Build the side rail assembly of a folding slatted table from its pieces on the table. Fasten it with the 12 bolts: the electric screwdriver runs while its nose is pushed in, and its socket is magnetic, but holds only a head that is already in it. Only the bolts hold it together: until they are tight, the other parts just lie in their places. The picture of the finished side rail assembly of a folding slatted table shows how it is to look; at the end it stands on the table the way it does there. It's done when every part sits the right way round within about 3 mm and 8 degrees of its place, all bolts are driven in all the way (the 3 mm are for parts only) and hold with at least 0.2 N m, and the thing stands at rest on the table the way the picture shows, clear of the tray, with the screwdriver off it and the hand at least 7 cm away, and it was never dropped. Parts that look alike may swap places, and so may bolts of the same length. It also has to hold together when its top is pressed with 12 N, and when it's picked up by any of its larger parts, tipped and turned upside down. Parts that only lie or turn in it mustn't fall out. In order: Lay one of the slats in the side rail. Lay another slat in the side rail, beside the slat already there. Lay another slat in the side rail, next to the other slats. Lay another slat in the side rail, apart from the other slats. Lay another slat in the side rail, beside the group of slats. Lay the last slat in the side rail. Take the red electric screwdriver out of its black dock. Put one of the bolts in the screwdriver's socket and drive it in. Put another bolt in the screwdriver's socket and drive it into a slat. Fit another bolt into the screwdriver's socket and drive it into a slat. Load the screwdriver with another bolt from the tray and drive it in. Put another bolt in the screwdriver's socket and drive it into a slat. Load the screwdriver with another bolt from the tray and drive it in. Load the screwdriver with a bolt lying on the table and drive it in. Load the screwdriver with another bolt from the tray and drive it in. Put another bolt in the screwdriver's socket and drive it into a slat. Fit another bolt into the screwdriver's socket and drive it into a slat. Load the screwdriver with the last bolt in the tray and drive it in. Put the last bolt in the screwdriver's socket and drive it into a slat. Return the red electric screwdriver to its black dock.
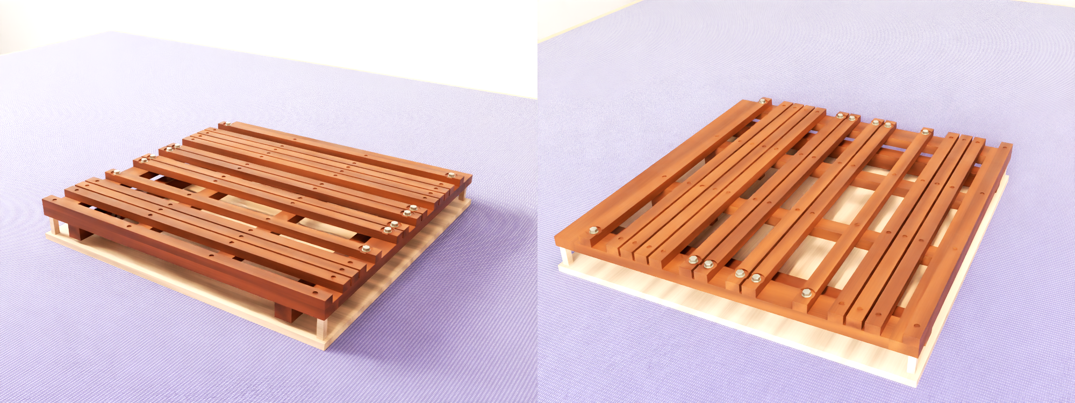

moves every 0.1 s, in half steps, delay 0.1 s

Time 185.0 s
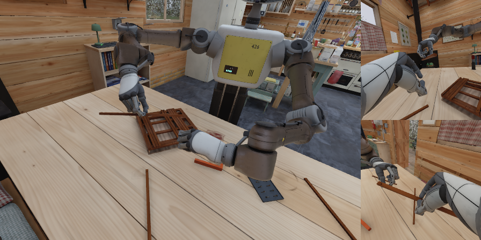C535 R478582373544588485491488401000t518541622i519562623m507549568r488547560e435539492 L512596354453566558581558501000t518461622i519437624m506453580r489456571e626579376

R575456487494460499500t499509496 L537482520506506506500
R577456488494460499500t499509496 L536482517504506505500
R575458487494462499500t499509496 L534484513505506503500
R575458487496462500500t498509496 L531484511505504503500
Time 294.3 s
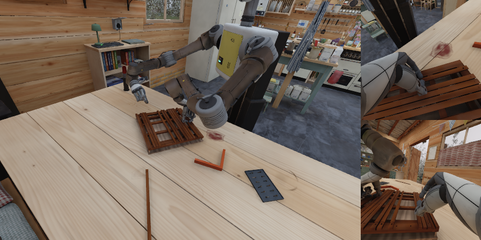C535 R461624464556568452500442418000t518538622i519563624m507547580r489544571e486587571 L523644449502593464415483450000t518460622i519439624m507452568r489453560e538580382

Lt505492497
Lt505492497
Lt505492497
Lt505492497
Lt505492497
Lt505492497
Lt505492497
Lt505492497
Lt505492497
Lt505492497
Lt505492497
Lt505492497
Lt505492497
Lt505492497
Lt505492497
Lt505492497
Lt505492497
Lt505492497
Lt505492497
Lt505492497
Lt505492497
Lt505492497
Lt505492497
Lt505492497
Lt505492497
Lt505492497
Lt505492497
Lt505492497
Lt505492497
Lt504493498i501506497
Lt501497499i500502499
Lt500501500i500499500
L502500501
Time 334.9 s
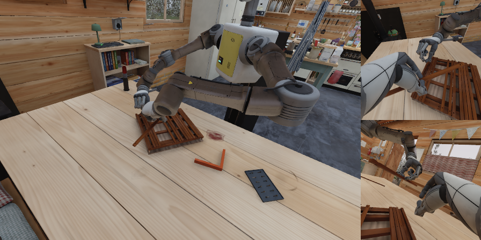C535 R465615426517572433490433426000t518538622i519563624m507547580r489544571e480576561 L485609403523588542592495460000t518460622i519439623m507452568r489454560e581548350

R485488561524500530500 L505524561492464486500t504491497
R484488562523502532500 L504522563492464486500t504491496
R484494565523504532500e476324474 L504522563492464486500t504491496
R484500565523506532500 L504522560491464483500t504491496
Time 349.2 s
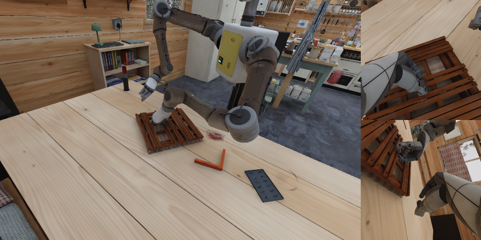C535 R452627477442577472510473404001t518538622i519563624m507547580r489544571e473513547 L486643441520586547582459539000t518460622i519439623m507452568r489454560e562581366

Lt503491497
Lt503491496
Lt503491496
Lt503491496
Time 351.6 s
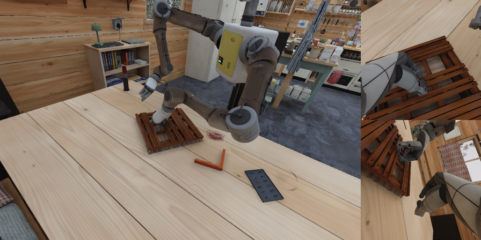C535 R452627477442577472510473404001t518538622i519563624m507547580r489544571e473513547 L486643441520586547582459539000t518460622i519439623m507452568r489454560e563581366

L500500500t503491497
Lt503491496
L502500501t503491496
L502500501500498500500t503491496
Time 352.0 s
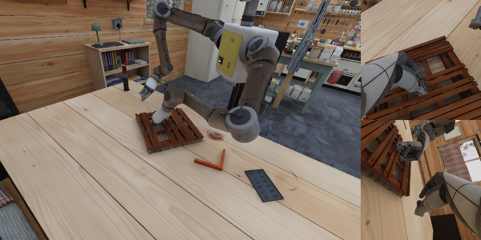C535 R452627477442577472510473404001t518538622i519563624m507547580r489544571e473513547 L486643441520586547582459539000t518460622i519439623m507452568r489454560e563581366

Lt503491496
Lt503491496
Lt503491496
Lt503491496
Lt503491496
Lt503491496
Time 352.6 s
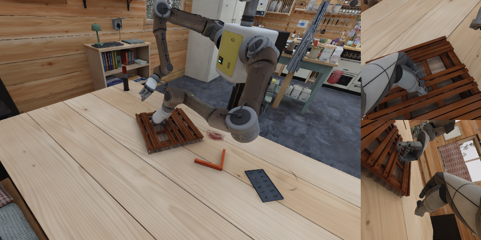C535 R452627477442577472510473404001t518538622i519563624m507547580r489544571e473513547 L486643441520586548582459540000t518460622i519439623m507452568r489454560e563582366

Lt503491496
Lt503491496
Lt503491496
Lt503491496
Lt503491496
Lt503491496
Lt503491496
Lt503491496
Lt503491496
Lt503491496
Lt503491496
Lt503491496
Lt503491496
Lt503491496
Lt503491496
Lt503491496
Lt503491496
Lt503491496
Lt503491496
Lt503491496
Lt503491496
Lt503491496
Lt502494498i501504498
Lt500499500i500501500
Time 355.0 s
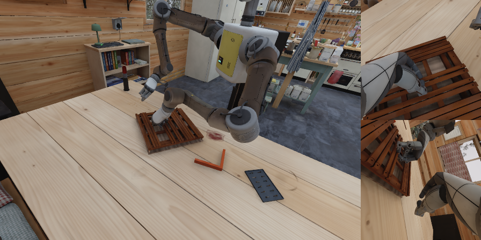C535 R452627477442577472510473404001t518538622i519563624m507547580r489544571e473513547 L486643441520586548582459540000t518460622i519439623m507452568r489454560e563582366

Lt500501500i500499500
Lm500500501r500500501
Lt500502500i500497500
Lt500503500i500497500
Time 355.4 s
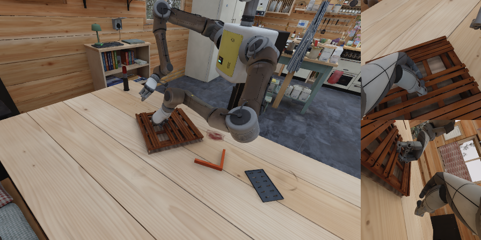C535 R451627477442577472510473404001t518538622i519563624m507547580r489544571e473513547 L486644441520586548582459540000t518461622i519438623m507452568r489454561e563582366

hold
Lt500503500
Lt500501500m500501502r500501501
L503496502
Lt499503501i499498500m500500501
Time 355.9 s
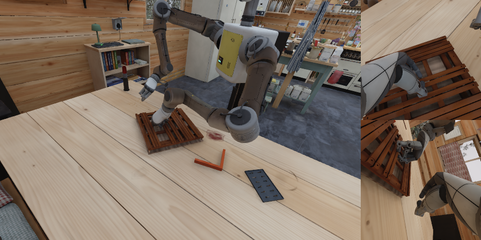C535 R452627477442577472510473404001t518538622i519563624m507547580r489544571e473513547 L486644441520586548582459540003t517464621i519435623m507452570r489454561e563582366

L501496503t499502500m500500502r500501502
L501496503t500502500i500498500m500500505r500501505
L501494503i500499500m500500506r500501506
L502490501m500500506r500501506
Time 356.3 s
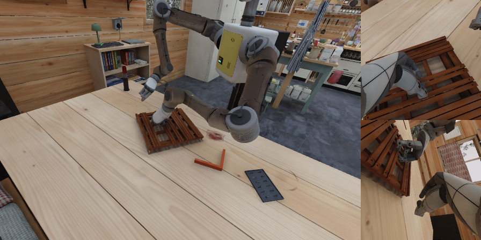C535 R452627477442577472510473404001t518538622i519563624m507547580r489544571e473513547 L486643441520586548582459540007t517466622i519433623m507453574r489456565e563581366

L502484501m500500502r500501504e493486496
L502482501m500500502r500500503
Lm500500502
Lt500500501r500500501
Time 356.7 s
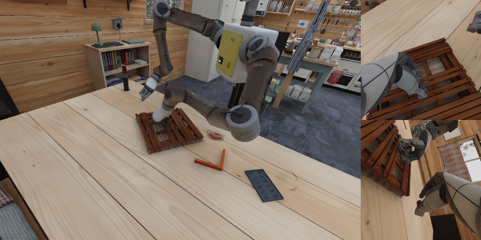C535 R452627477442577472510473404001t518538622i519563624m507547580r489544571e473513547 L486641441520586548582459540007t517466622i518433623m507453578r489457570e562579365

hold
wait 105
L501496503
L502480501
L500460496
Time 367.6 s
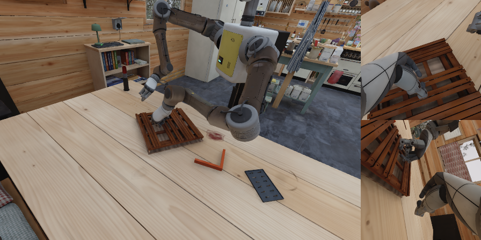C535 R452627477442577472510473404001t518538622i519563624m507547580r489544571e473513547 L486640441520586548582459540007t517466623i518433623m507453580r489457571e562578365

L499450471499498502500
L494452443502496501500i500499501
L495470415504492500500
L499490397506488501500
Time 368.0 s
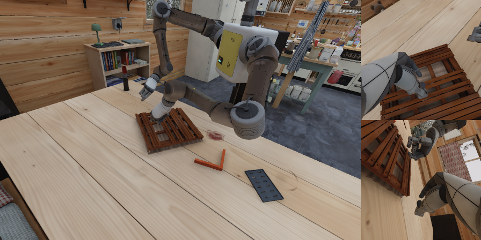C535 R451627477442577472510473404001t518538622i519563624m507547580r489544571e473513547 L485631432518585549581459542007t517466623i518432624m507453580r489457571e567570359

L503504390507484504500e564462466
L506508389507480504500
L514510392505480503500
L519510395504480505500t500501500
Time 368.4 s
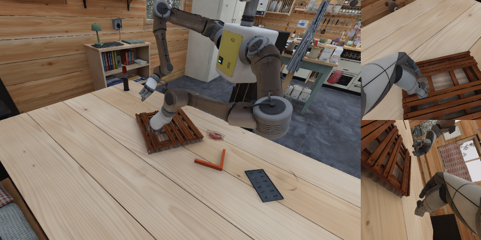C535 R452627476442577472510473404001t518538622i519563624m507547580r489544571e473513547 L485631412511583554577458548008t517466623i519432624m507453580r489457571e578564354

L527510397502480504500
L532506396501478505500
L538504397500478504500
L543504397498480503500e550456490
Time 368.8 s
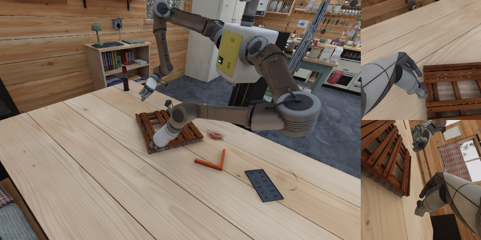C535 R452627477442577472510473404001t518538622i519563624m507547580r489544571e473513548 L490634389500582557571459558008t517467623i519432624m507453580r489457571e591557350

L548500400498480503500
L552500401498480503500
L556498406495480504500
L559498409493480503500
